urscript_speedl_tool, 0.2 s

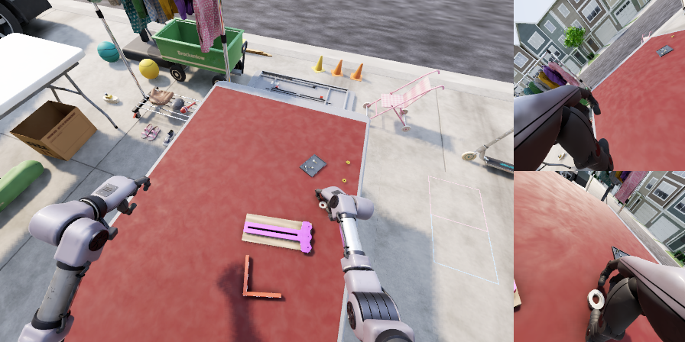R 291 861 366, 0 100 0, -34 -1 94, 26, tips 16 18 108, 23 75 110, 5 44 74, -11 40 66, -27 37 60. L -361 600 280, 0 97 26, -34 24 -91, 26, tips 15 -18 108, 23 -75 110, 5 -43 74, -11 -40 66, -27 -37 60. Base. Head 0 58. Camera 1627, 0 85 53, 100 0 0

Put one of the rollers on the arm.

speedl(in_tool([-0.001, 0.002, 0.007, 0.00, 0.00, 0.00]), a=5) # right
rq_move(185) # right
set_thumb([0.000, 0.000, 0.000]) # right
set_index([0.000, 0.000, 0.000]) # right
set_middle([0.000, 0.000, 0.000]) # right
set_ring([0.000, 0.000, 0.000]) # right
set_little([0.000, 0.000, 0.000]) # right
speedl(in_tool([0.000, 0.000, 0.000, 0.00, 0.00, 0.00]), a=5) # left
rq_move(184) # left
set_thumb([0.000, 0.000, 0.000]) # left
set_index([0.000, 0.000, 0.000]) # left
set_middle([0.000, 0.000, 0.000]) # left
set_ring([0.000, 0.000, 0.000]) # left
set_little([0.000, 0.000, 0.000]) # left
set_base([0.000, 0.000, 0.00])
set_head([0.00, 0.00])
